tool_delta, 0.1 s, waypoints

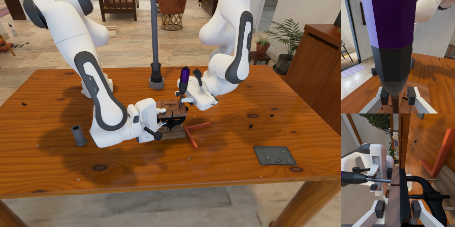R -26 536 641, 88 0 47, 0 100 0, 44. L 48 464 686, -88 0 -47, -47 -6 88, 30. Camera 669, 1 63 78, 100 -1 0

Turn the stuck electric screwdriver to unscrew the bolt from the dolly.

R499500500500501500500 L500500500495500500500
